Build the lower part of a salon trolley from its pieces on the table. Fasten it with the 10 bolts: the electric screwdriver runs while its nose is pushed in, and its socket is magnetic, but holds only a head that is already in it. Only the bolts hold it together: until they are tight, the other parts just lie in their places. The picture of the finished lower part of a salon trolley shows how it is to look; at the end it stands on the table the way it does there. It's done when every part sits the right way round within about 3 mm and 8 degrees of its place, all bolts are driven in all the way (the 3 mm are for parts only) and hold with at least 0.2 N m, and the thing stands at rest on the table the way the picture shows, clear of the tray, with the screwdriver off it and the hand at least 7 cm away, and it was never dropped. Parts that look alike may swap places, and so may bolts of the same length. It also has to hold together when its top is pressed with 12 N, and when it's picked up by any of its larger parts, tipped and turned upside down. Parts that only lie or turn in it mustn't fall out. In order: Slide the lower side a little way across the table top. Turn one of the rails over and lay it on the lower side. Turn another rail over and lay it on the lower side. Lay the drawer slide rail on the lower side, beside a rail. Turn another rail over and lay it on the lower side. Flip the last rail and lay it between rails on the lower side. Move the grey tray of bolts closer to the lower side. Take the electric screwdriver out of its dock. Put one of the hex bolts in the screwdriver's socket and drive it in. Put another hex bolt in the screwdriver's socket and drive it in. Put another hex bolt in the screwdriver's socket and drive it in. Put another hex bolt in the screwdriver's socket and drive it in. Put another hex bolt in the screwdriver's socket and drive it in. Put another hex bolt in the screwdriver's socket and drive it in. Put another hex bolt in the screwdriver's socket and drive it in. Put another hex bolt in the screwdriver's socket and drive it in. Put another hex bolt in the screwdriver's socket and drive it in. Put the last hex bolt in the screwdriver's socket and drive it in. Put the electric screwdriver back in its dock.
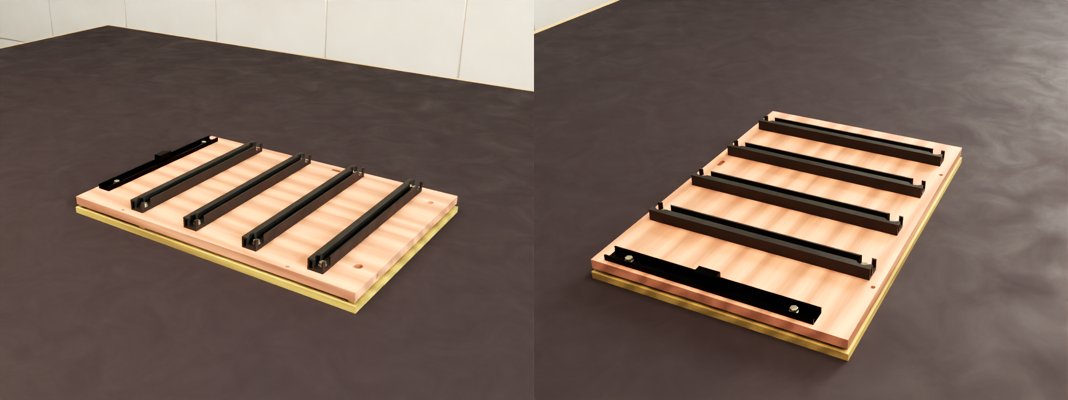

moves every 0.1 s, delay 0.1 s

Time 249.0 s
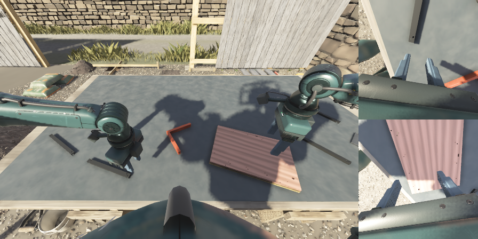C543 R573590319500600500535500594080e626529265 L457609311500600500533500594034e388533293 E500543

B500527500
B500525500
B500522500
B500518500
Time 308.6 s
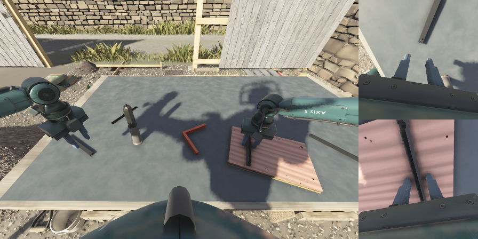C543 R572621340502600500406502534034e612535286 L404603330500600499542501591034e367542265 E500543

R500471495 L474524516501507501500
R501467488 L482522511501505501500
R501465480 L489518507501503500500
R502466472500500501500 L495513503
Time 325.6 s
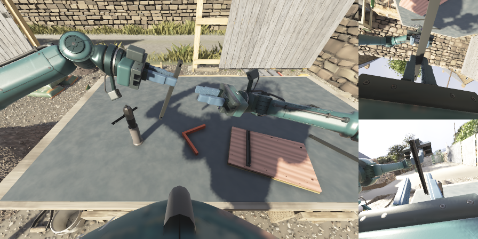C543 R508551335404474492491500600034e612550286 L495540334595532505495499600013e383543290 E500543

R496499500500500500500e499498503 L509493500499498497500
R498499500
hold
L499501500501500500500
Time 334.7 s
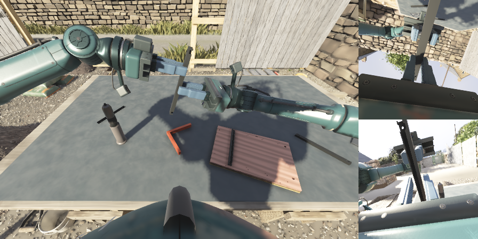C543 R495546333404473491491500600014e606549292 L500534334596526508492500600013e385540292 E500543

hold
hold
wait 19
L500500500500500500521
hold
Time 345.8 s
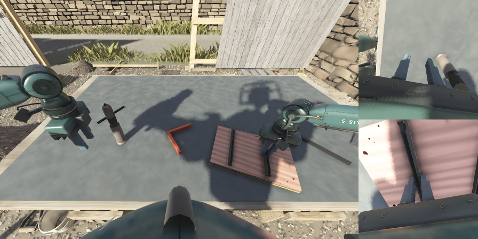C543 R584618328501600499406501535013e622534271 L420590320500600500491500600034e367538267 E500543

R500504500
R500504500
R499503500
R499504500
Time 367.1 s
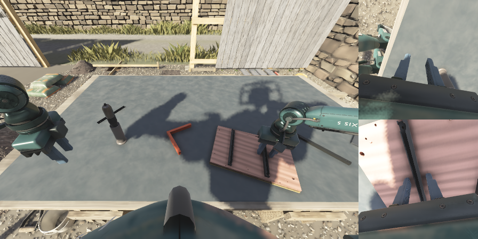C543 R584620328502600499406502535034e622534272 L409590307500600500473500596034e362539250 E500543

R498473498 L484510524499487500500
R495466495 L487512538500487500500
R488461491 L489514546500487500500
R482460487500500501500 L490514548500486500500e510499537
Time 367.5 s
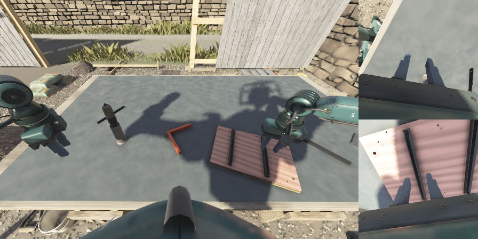C543 R582608327502600500406502535034e623532269 L402595318500600499455501589034e363539252 E500543

R481462485 L490514549500486501500
R482467484 L490514549501486501500
R486477487 L490515549501487500500
R490484491499500501500 L490514549501487500500e520503537
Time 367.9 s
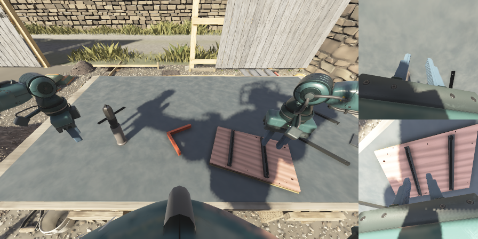C543 R574593320501600500406501534034e624528266 L397603340500600499436501577034e370542271 E500543

R495492496e500500499 L491513549501487501500
L491513548501486501500e526504538
L492514545500487500500
L492509541501489500500
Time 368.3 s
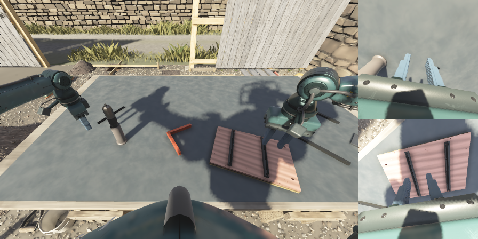C543 R573591319500600499406500534034e624528265 L393608360501600499422501563034e380544287 E500543

L495509529501492500500
L497505519501495501500
L499502510
hold
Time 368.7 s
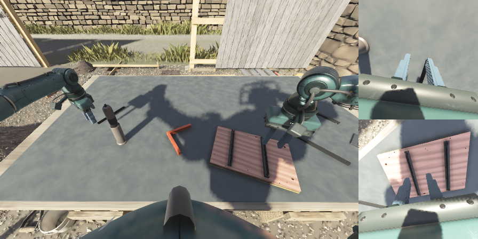C543 R573591319500600499406500534034e624528265 L392610368500600499417501556034e387546294 E500543

hold
hold
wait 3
B502500500
B512500500
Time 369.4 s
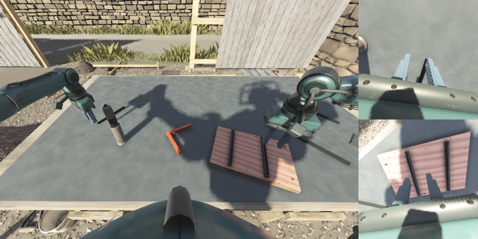C543 R573591319500600499406500534034e624528265 L392610369500600499417500556034e388546295 E500543

B526500500
L500502502 B537500500
B536500500
B524500500
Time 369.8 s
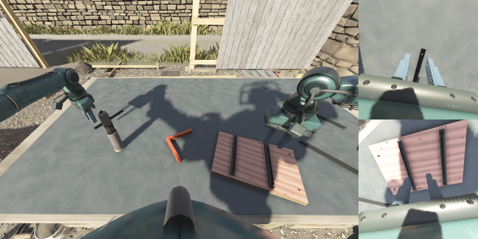C543 R573591319500600499406500534034e624528263 L392610369500600499417500556034e388546292 E500543

hold
hold
hold
hold
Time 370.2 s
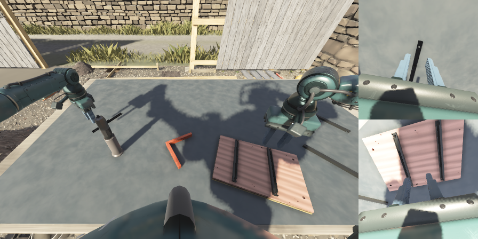C543 R573591319500600499406500534034e624528266 L392610369500600499417500557034e388546295 E500543

hold
hold
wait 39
L500501500
L500505500
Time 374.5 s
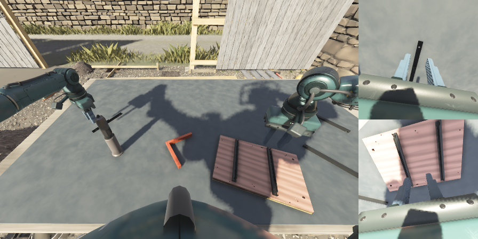C543 R573591319500600499406500534034e624528265 L392610369500600499417500557034e388546295 E500543

L500511501
L500518501
L500524501
L501526501
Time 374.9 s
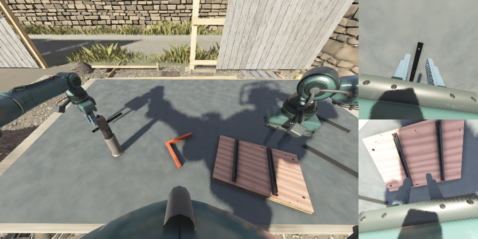C543 R573591319500600499406500534034e624528265 L392616369500600499418501557034e389548295 E500543

L500524501
L500517501
L500511500
L500505500
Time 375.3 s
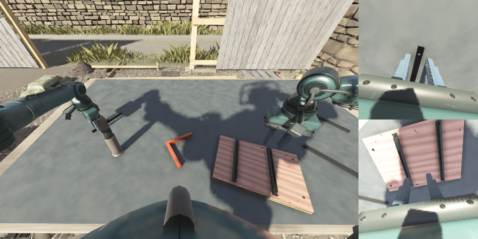C543 R573591319500600499406500534034e624528265 L392625369500600499418501557034e392552297 E500543

L500502500
hold
L500501500500500500466
hold
L500500500
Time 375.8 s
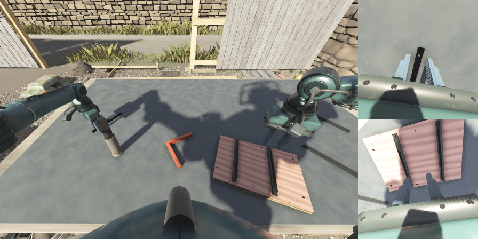C543 R573591319500600499406500534034e624528265 L392626369500600499418500557030e392553297 E500543

hold
hold
hold
hold
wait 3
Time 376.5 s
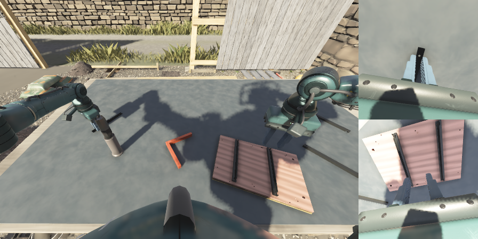C543 R573591319500600499406500534034e624528265 L392626369500600499418500557013e392553297 E500543

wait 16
L500497500
L500492500
L500483500
L501476500
L503471500500504500500
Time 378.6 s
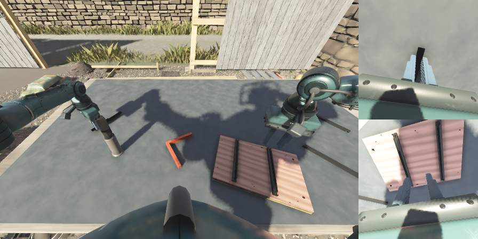C543 R573591319500600499406500534034e624528265 L392622369500600499418500557013e391552296 E500543

L507469499500510500500e494483498
L512471498500517500500
L517475497500524500500
L520479497500529500500
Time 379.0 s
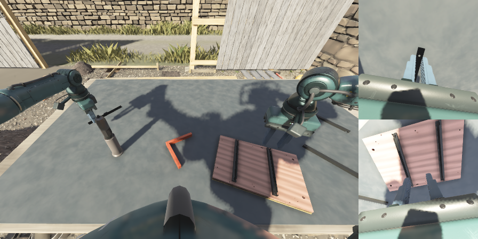C543 R573591319500600499406500534034e624528265 L395610369500600500426500567013e389546295 E500543

L522480497500531500500
L523480497500532500500
L523480496500532500500
L523481496500532499500e502490502
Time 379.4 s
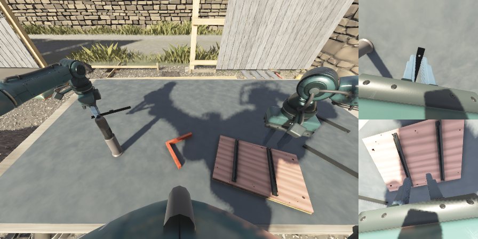C543 R573591319500600499406500534034e624528265 L405601368499600500467500594013e388542294 E500543

Re500501500 L523480497500533499500
L523480497500533500500e504490504
Re500506499 L522482496499532500500
L523479497500532500500e506488504
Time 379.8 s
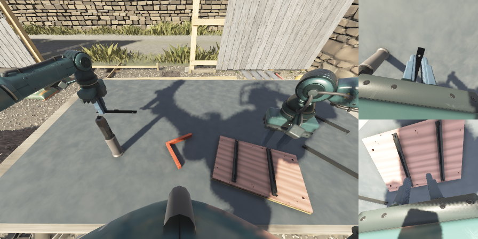C543 R573592319500600499406500534034e624529265 L414594366499600500514500599013e389540295 E500543

Re500504499 L523482496500532500500
L523478498500532500500
L523479497500532499500
L523483496499533500500
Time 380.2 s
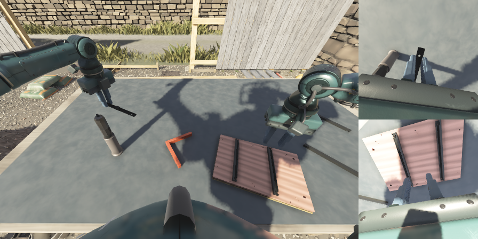C543 R573590319500600499406500534034e624528265 L424583365499600500557500582013e392533298 E500543

L523481497500533500500
L523480497500532500500
L523480497500532500500
L523481496500533500500
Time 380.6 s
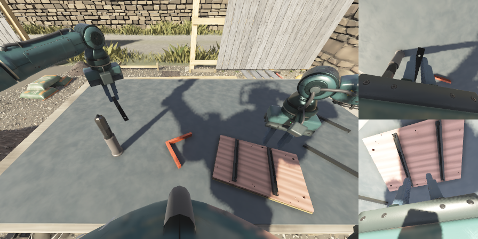C543 R573591319500600499406500534034e624528265 L432576364500600500585500553013e394531299 E500543

L523481496500532500500
L523481496500532500500
L523481497500532500500
L521482497499530500500
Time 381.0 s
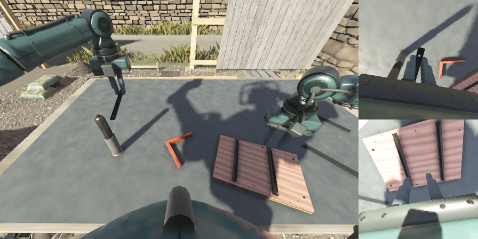C543 R573590319500600499406500534034e624528265 L443567362499600500600501502013e401527302 E500543

L518484497499526499500e511490504
L513488498500520499500
L508493499500512500500
L505496499500506500500
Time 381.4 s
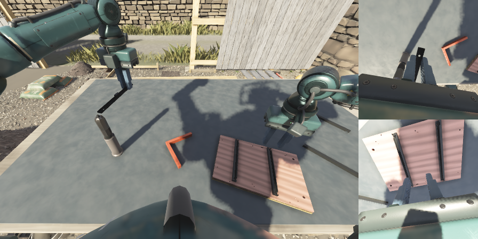C543 R573591319500600499406500534034e624528265 L449562361500600500595500469013e404525304 E500543

L502498500
hold
L499500500500500500500
hold
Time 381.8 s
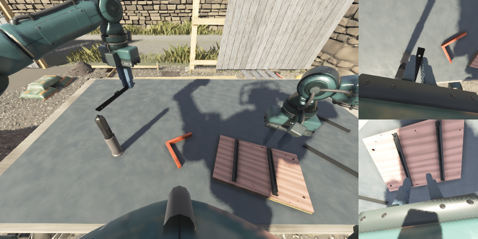C543 R573591319500600499406500534034e624528265 L450561361500600500594500465013e405524304 E500543

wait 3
B499497500
B499494500
B499490500
B498487500
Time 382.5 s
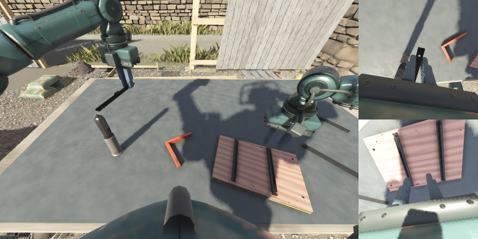C543 R573591319500600499406500534034e624528265 L450561361500600500594500465013e405524304 E500543

B497483500
B496480500
B496477500
B496474500
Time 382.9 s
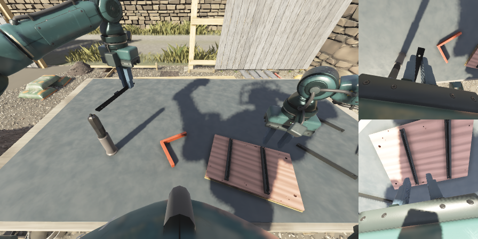C543 R573591319500600499406500534034e625528265 L450561361500600500594500466013e406524304 E500543

B496471500
B495468500
B495466500
B494465500
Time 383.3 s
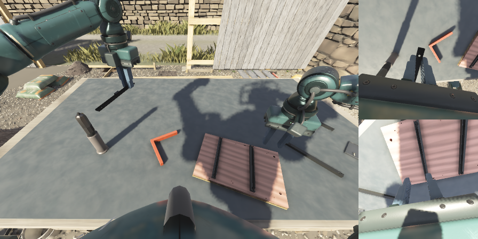C543 R573591319500600499406500534034e626528265 L450561361500600500594500465013e406524304 E500543

B494463500
B494461500
B494460500
B493460500
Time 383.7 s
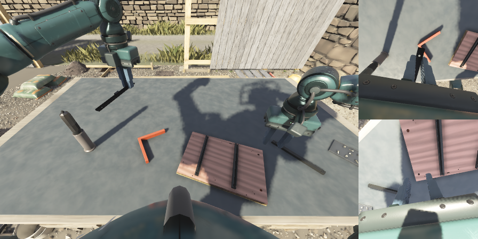C543 R573591319500600499406500534034e624528265 L450561361500600500594500465013e405524304 E500543

B493459500
B494459500
B494459500
B494460500
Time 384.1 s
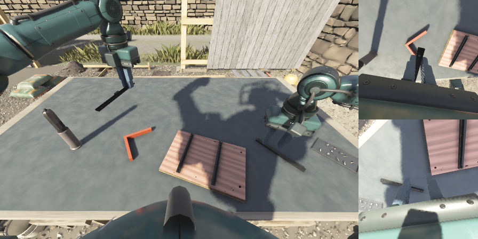C543 R573591319500600499406500534034e626528265 L450561361500600500594500465013e407524304 E500543

B494462499
B494463499
B494464500
B494466501
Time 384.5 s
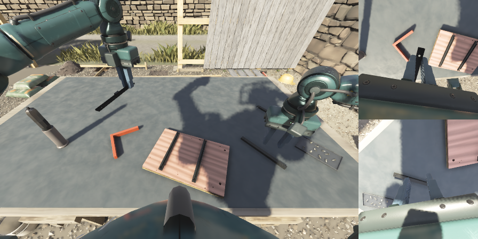C543 R573591319500600499406500534034e626528265 L450561361500600500594500465013e406524304 E500543

B495468500
B495470500
B496473500
B496476500
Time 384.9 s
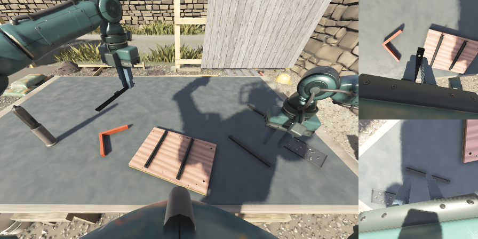C543 R573591319500600499406500534034e625528265 L450561361500600500594500465013e406524304 E500543

B497480500
B497483500
B498486500
B498489500
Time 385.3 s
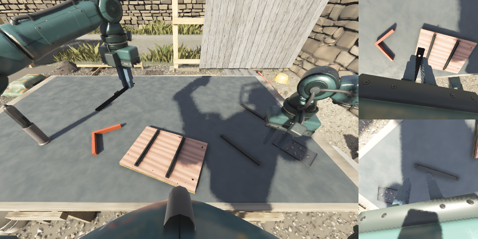C543 R573591319500600499406500534034e624528265 L450561361500600500594500466013e404524304 E500543

B499493500
hold
hold
hold
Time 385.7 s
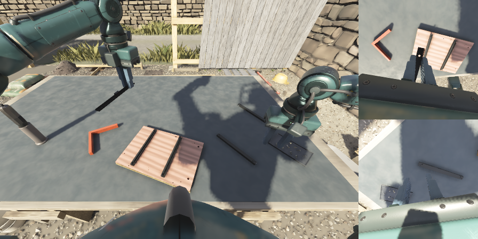C543 R573591319500600499406500534034e624528265 L450561361500600500594500466013e404524304 E500543

hold
hold
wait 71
L500504500
L500510500
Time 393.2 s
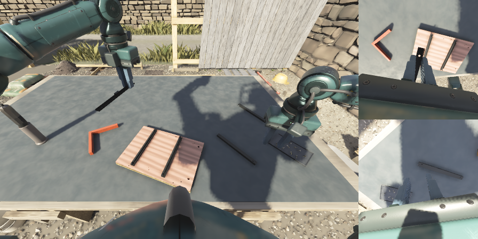C543 R573591319500600499406500534034e624528265 L450561361500600500594500465013e404524304 E500543

L500522500
L500532500
L500542500
L500548500
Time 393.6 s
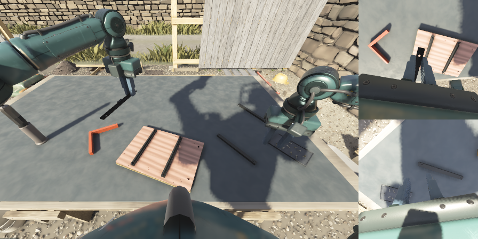C543 R573591319500600499406500534034e624528265 L450574361500600500594500465013e403531304 E500543

L500552500e494521499
Re500500500 L499552499
L500553499e497522499
Re500505499 L500553500
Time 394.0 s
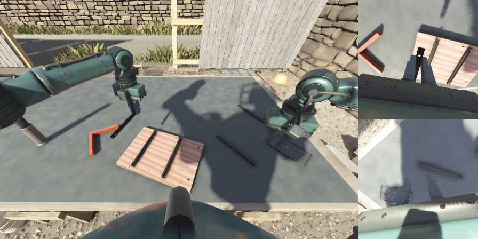C543 R573590319500600499406500534034e624528265 L450596360500600500594500465013e401540304 E500543

L500546501
L500544500
L500538500
L500527500
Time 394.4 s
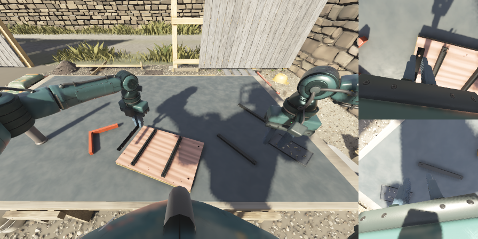C543 R573591319500600499406500534034e624527265 L450614361500600500594500465013e402548304 E500543

L500517499
L500510499
hold
L500501500
